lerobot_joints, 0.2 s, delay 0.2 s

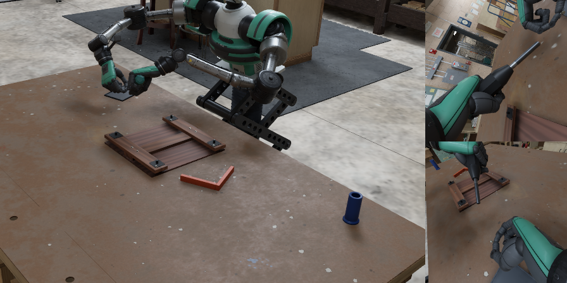R joints 93 44 -83 79 120 -66 4, 559 -97 819, -57 38 -73, 74 61 -26, 0, tips 18 40 106, 19 53 108, 7 44 65, -10 42 57, -21 41 52. L joints 74 41 -52 100 46 -57 -8, 680 120 894, 51 13 -85, -60 77 -24, 0, tips 37 -65 102, 19 -35 72, 5 -34 71, -9 -29 69, -21 -28 67. Torso joints 142. Base. Camera 1723 1672 1714, -60 -65 -47, -75 66 5
{"right_j1.pos": 93.2, "right_j2.pos": 44.5, "right_j3.pos": -83.3, "right_j4.pos": 78.8, "right_j5.pos": 120.1, "right_j6.pos": -65.6, "right_j7.pos": 4.1, "right_grip.pos": 0, "right_thumb_x.pos": 18.0, "right_thumb_y.pos": 40.3, "right_thumb_z.pos": 106.4, "right_index_x.pos": 19.5, "right_index_y.pos": 52.8, "right_index_z.pos": 108.0, "right_middle_x.pos": 6.6, "right_middle_y.pos": 44.1, "right_middle_z.pos": 64.5, "right_ring_x.pos": -9.9, "right_ring_y.pos": 41.9, "right_ring_z.pos": 57.3, "right_little_x.pos": -21.4, "right_little_y.pos": 41.4, "right_little_z.pos": 52.1, "left_j1.pos": 74.5, "left_j2.pos": 41.1, "left_j3.pos": -51.6, "left_j4.pos": 100.0, "left_j5.pos": 46.3, "left_j6.pos": -56.6, "left_j7.pos": -8.1, "left_grip.pos": 0, "left_thumb_x.pos": 36.7, "left_thumb_y.pos": -65.4, "left_thumb_z.pos": 101.8, "left_index_x.pos": 19.4, "left_index_y.pos": -35.4, "left_index_z.pos": 71.7, "left_middle_x.pos": 5.5, "left_middle_y.pos": -33.7, "left_middle_z.pos": 71.4, "left_ring_x.pos": -8.7, "left_ring_y.pos": -28.8, "left_ring_z.pos": 68.6, "left_little_x.pos": -21.0, "left_little_y.pos": -27.7, "left_little_z.pos": 67.5, "t1.pos": 142.1, "forward.pos": 0.0, "left.pos": 0.0, "turn_left.pos": 0.0}

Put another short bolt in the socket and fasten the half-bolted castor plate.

{"right_j1.pos": 93.3, "right_j2.pos": 44.9, "right_j3.pos": -84.1, "right_j4.pos": 80.7, "right_j5.pos": 120.0, "right_j6.pos": -63.0, "right_j7.pos": 15.9, "right_grip.pos": 0, "right_thumb_x.pos": 18.3, "right_thumb_y.pos": 44.0, "right_thumb_z.pos": 104.5, "right_index_x.pos": 20.0, "right_index_y.pos": 49.6, "right_index_z.pos": 106.4, "right_middle_x.pos": 6.6, "right_middle_y.pos": 44.1, "right_middle_z.pos": 64.5, "right_ring_x.pos": -10.0, "right_ring_y.pos": 41.7, "right_ring_z.pos": 57.7, "right_little_x.pos": -21.0, "right_little_y.pos": 41.4, "right_little_z.pos": 52.1, "left_j1.pos": 74.9, "left_j2.pos": 41.4, "left_j3.pos": -51.9, "left_j4.pos": 99.9, "left_j5.pos": 46.9, "left_j6.pos": -56.4, "left_j7.pos": -7.9, "left_grip.pos": 0, "left_thumb_x.pos": 34.5, "left_thumb_y.pos": -72.3, "left_thumb_z.pos": 97.6, "left_index_x.pos": 20.7, "left_index_y.pos": -44.4, "left_index_z.pos": 51.7, "left_middle_x.pos": 4.7, "left_middle_y.pos": -44.8, "left_middle_z.pos": 54.5, "left_ring_x.pos": -10.0, "left_ring_y.pos": -39.7, "left_ring_z.pos": 50.6, "left_little_x.pos": -22.8, "left_little_y.pos": -40.7, "left_little_z.pos": 46.7, "t1.pos": 143.2, "forward.pos": 0.1, "left.pos": 0.0, "turn_left.pos": 0.0}
